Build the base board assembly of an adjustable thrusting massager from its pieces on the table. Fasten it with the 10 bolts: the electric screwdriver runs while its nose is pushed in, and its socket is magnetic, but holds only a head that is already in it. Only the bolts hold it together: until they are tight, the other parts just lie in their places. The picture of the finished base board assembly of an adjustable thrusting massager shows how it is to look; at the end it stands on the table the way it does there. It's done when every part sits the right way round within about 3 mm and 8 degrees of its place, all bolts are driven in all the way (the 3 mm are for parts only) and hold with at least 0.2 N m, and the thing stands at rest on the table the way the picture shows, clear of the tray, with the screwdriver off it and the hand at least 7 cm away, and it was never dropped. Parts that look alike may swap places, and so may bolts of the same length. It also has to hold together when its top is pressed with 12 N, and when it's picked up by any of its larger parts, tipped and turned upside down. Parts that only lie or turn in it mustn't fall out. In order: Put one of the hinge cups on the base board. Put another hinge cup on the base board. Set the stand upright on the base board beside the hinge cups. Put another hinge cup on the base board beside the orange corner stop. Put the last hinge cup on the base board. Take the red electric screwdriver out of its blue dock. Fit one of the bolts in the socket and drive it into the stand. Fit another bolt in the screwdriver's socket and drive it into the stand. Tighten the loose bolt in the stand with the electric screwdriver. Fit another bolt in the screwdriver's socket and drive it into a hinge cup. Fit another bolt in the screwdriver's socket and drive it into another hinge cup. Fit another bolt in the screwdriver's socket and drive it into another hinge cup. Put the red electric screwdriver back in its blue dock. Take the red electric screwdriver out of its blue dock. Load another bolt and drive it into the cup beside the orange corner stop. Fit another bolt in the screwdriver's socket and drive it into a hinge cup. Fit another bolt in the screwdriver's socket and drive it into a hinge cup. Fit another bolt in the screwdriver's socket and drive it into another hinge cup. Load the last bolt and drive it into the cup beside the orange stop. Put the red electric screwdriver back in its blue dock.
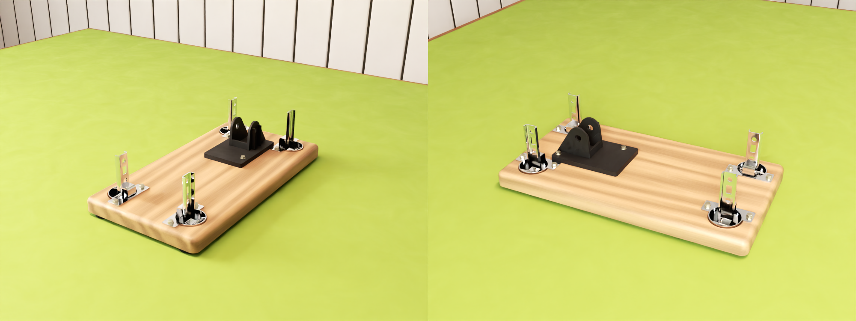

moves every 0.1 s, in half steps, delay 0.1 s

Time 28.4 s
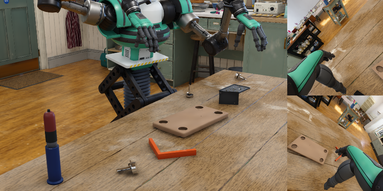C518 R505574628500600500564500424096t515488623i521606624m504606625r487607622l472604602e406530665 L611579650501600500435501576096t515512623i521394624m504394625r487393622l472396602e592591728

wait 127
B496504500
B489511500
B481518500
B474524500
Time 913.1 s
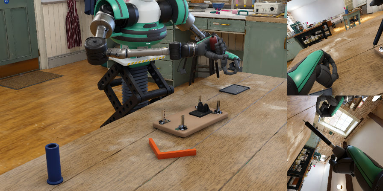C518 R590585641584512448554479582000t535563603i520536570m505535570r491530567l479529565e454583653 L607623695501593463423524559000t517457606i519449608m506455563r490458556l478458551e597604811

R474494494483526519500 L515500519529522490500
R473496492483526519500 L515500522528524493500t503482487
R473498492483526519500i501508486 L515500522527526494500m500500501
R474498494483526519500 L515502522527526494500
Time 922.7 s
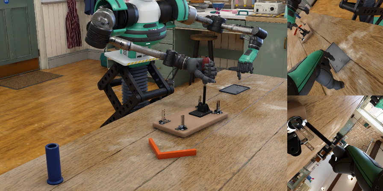C518 R576609636547510413585522548000t535563603i520536570m505535570r491530567l479529565e457565648 L636634740515598510580482557051t515498625i515408625m506457574r490459566l479461560e610579818

R500512500
R500512500497500499500
hold
R498512501
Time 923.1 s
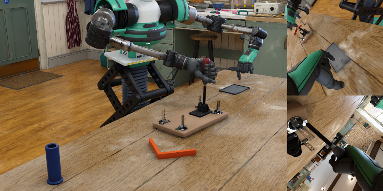C518 R576610636548510413585522549000t535563603i520536570m505535570r491531567l479529565e457565648 L636634740515598510580482557051t515498625i515408625m506457574r490459566l479461560e610579818

hold
R498512501496500498500m501507486
hold
R499514498
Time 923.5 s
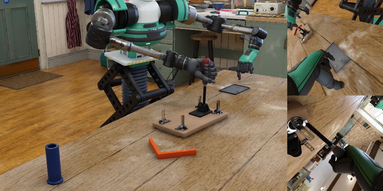C518 R576610636548509413585522549000t535563603i520536570m506535570r491531567l479529565e457566648 L636634740515598510580482557051t515498625i515408625m506457574r490459566l479461560e610579818

hold
R500512500
hold
hold
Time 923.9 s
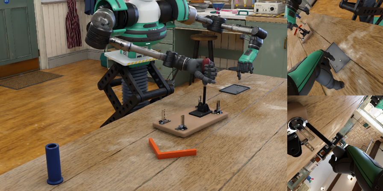C518 R576610636548510413585522549000t535563603i520536570m506535570r491531567l479529565e457566648 L636634740515598510580482557051t515498625i515408625m506457574r490459566l479461560e610579818

R497512499r499509483
Rm500507487
hold
R500512500
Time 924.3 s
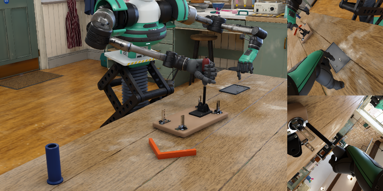C518 R576610636548510413585522549000t535563603i520536570m506535570r491530567l479529565e457566648 L636634740515598510580482557051t515498625i515408625m506457574r490459566l479461560e610579818

Rl499510483
hold
R499512498
hold
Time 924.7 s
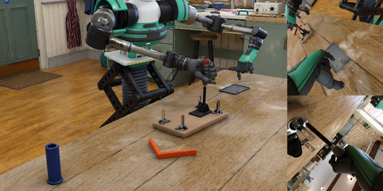C518 R576610636548509413585522549000t535563603i520536570m506535570r491530567l479529565e457566648 L636634740515598510580482557051t515498625i515408625m506457574r490459566l479461560e610579818

R499512498
Ri502507486
R500512500m499507486
hold
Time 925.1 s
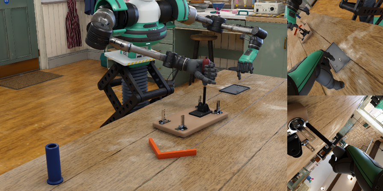C518 R576610636548510413585522549000t535563603i520536570m506535570r491530567l479529565e457566648 L636634740515598510580482557051t515498625i515408625m506457574r490459566l479461560e610579818

hold
R497512499
hold
hold
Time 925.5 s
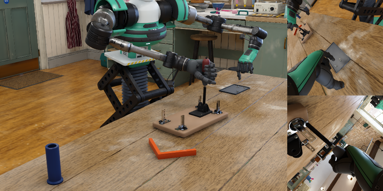C518 R576610636548510413585522549000t536563603i520536570m505535570r491530567l479529565e457566648 L636634740515598510580482557051t515498625i515408625m506457574r490459566l479461560e610579818

R500512500498502501500i501507486m500507486
Rl500511483
R500512500500500500500r500510483
hold
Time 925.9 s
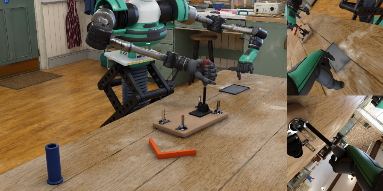C518 R576611636547510412585522548000t536563603i520536570m505535570r491530567l479529565e458566648 L636634740515598510580482557051t515498625i515408625m506457574r490459566l479461560e610579818

R498512501500500500500
Rm501507486
R498512501
hold
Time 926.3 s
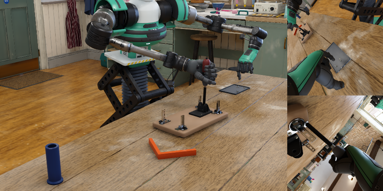C518 R576611635548511413585521549000t536563603i520536570m506535570r491530567l479529565e457566648 L636634740515598510580482557051t515498625i515408625m506457574r490459566l479461560e610579818

hold
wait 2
Rl499510483
Re441708582
Rm500507487r499509483
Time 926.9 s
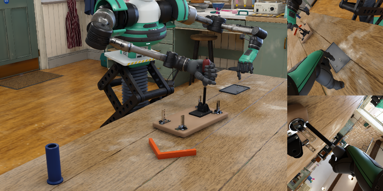C518 R576611636547511413585522549000t536563603i520536570m506535570r491530567l479529565e457566648 L636634740515598510580482557051t515498625i515408625m506457574r490459566l479461560e610579818

R486516492i501508486 L500500500
hold
R485512486
hold
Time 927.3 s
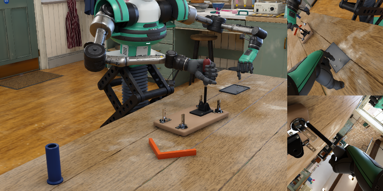C518 R577611637548512413585520549000t535563603i520537570m506535570r491530567l479529565e451592657 L636634741515598510580482557051t515498625i515408625m506457574r490459566l479461560e610579818

R495512487498500504500
R499506478502498508500i500507486
R502506471508498509500
R503510464513498511500
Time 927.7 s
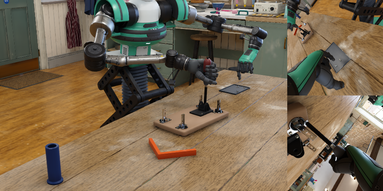C518 R577611635547517413585518550000t535563603i520537570m506535570r491530567l479529565e451591657 L636634740515598510580482557051t515498625i515408625m506457574r490459566l479461560e610579818

R505516460519498512500
R505518460521498513500i501507486m499507486
R504520463520496511500
R505520465519496512500
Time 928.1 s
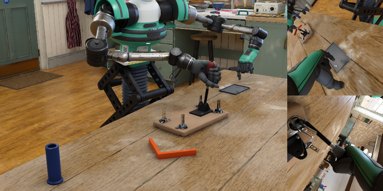C518 R579615629545535418584514552000t535563603i520537570m505535570r491530567l479529565e454585654 L636634740515598510580482557051t515498625i515408625m506457574r490459566l479461560e610579818

R504516470515498510500
R502510478507498508500
R499502487501496506500
R499492489498496504500l500511483
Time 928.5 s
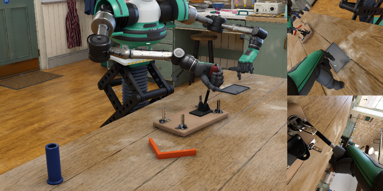C518 R580618625543547423584512554000t535563603i520537570m505535570r491530567l479529565e456580652 L636634740515598510580482557051t515498625i515408625m506457574r490459566l479461560e610579818

R500484491
R502472492
R504472491m500508487r499509484
R502482495
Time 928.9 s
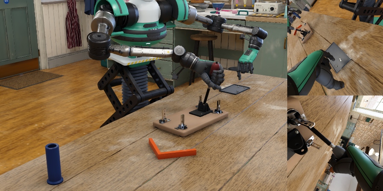C518 R580614622544546423583513555000t535563603i520537570m505535570r491530567l479529565e457577651 L636634740515598510580482557051t515498625i515408625m506457574r490459566l479461560e610579818

hold
hold
hold
Rl499510483
hold
hold
hold
Rm501507486
hold
hold
hold
hold
hold
Rm500507487
hold
hold
hold
Ri501507485
hold
Rm499507487
hold
hold
hold
hold
hold
hold
hold
Rm500507487
Ri501507486
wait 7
Rm501507487
Rl500511484
hold
hold
hold
hold
Rm500507487l499510484
hold
hold
hold
hold
Rm499507487
hold
hold
hold
hold
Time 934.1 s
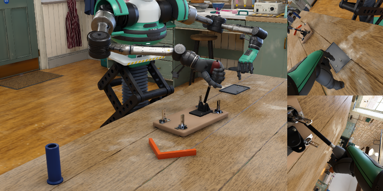C518 R580613622544546423583513555000t535563603i520536570m505535570r491530567l479529565e457576650 L636634740515598510580482557051t515498625i515408625m506457574r490459566l479461560e610579818

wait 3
L498504501
Rm500507487l499510483 L498520501500496500500
Ri500507486 L496534500500492500500
L496538500
L497534502500498500500
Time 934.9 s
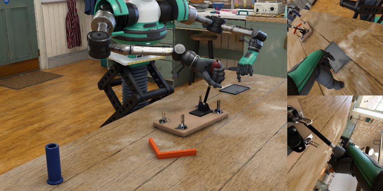C518 R580613622544546423583513555000t535563603i520536570m505535570r491530567l479529565e457576650 L635638740515598511578482559051t515498625i515408625m506457574r490459566l479461560e609580818

L501526502
L501518502
Ri501507486 L498508505
L497502511
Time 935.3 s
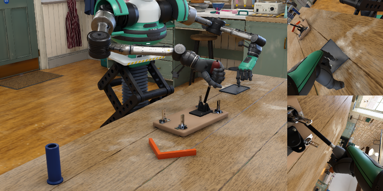C518 R580613622544546423583513555000t535563603i519536570m505535570r491530567l479529565e457576650 L635644740514598511578482560051t515498625i515408625m506457574r490459566l479461560e608582817

Rm501507486 L497500511
L495500512
L493498511
L492498509
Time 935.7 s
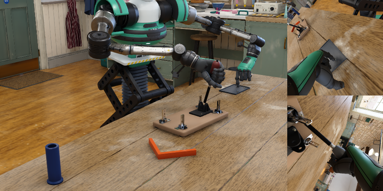C518 R580613622544546423583513555000t535563603i520536570m506535570r491530567l479529565e457576650 L634644742514598511578482560051t515498625i515408625m506457574r490459566l479461560e608581820

L492498509e502484512
L489500509
L488500507
Rm500508487 L489498504
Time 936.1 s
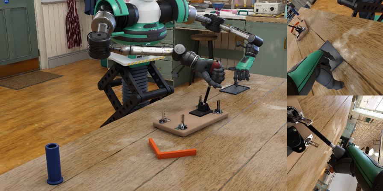C518 R580613622544546423582513555000t535563603i520536570m506535570r491530567l479529565e457577650 L633644744515598511578482560051t515498625i515408625m506457574r490459566l479461560e608578822

Rl500510483 L489500504
L488498502
L489494501
L488488500t500498500i500503499
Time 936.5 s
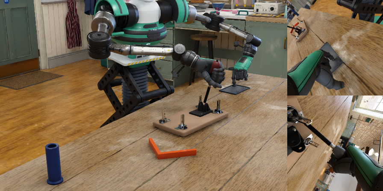C518 R580613622544546423583513555000t535563603i520536570m506535570r491530567l479529565e457577650 L630644745514598511578482560051t515498625i515408625m506457574r490459566l479461560e608576824

Rm499507487 L492474498498500501500t500496496i500509490
L494466494499500503500t501491490i501512483
L490474487498498508500t501489483i501510485
L485490478497498511500t501491486i501509492
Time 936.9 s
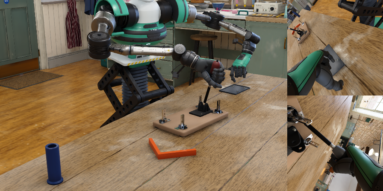C518 R580613622544546423583513555000t535563603i520536570m505535570r491530567l479529565e457577650 L628640744514598510578483560040t515492620i515419615m506457574r490459566l479461560e608574825

L486500476497500511500t500490492i501510498
L483504475497500511500t501490498i502511500
L483504475496500514500t501489499i501511500
L484502477496500514500t501492500i500505500
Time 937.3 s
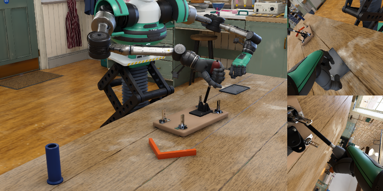C518 R580613622544546423583513555000t535563603i520536570m505535570r491530567l479529565e457577650 L625639739506599508579490561020t517479607i517432608m506457574r490459566l479461560e608579821

Rm500507487 L484502477497500511500t500495500i500504500
L486502480498500508500t500495500
L491500489498500505500t500500498i501507497m500500499r500500499l500500499
Lt501492495i503513493m500500497r500500497l500500498
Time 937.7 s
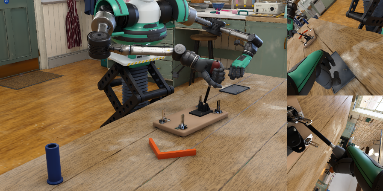C518 R580613622544546423583513555000t535563603i520536570m505535570r491530567l479529565e457577650 L622640734497600506579498561007t517470607i518438608m507457574r490459566l479461560e608583817

Lt502485492i504517490m500500497l500500497
Ri501507486l499510483 Lt502487494i502509495m500500497r500500497
Lt500505504i498489506m500500502r499500502l500500502
Lt499506504i498489505r499500502l500500502
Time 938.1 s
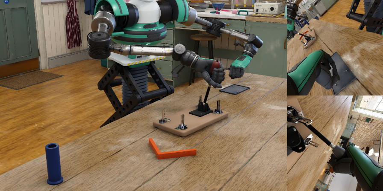C518 R580613622544546423583513555000t535563603i520536570m505535570r491530567l479529565e457577650 L621640734496600506579499561000t518461602i520450603m507457570r491459563l479461557e608584817

Lm500500504r500500502
Rm501508487 Lr500500501l500500501
Lr500500501
hold
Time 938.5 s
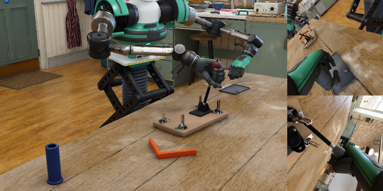C518 R580613622544546423583513555000t535563603i520536570m506535570r491530567l479529565e457577650 L621640734496600506579499561005t517467606i518439608m507457575r490460566l479461560e608584817

Rl500510483
hold
hold
Rm500507487
hold
hold
hold
Rm499507487
hold
Rl499510483
hold
hold
hold
hold
hold
Rm500507486
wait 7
L498508504
Rm501508487 L495522512500504500500
L494534517
L494538517497506499500
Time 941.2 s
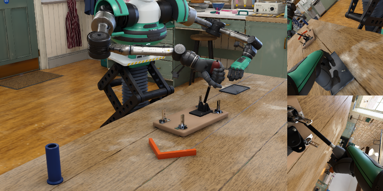C518 R580613622544546423583513555000t535563603i520536570m506535570r491530567l479529565e457577650 L621643735496600506580499560005t517467606i518439608m507457575r490460566l479461560e608584817

L495536515
L498528508500502500500
Rl500511483 L499518503
Rm500507487
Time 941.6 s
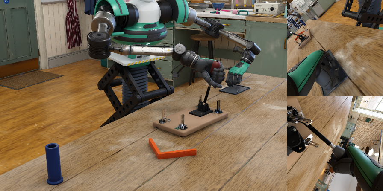C518 R580613622544546423583513555000t535563603i520536570m506535570r491530567l479529565e457577650 L620650738496600506581500558005t517467606i518439608m507457575r490460566l479461560e607585818

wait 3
Rm499507487l499510483
hold
L500502500
L500504500
L498506501
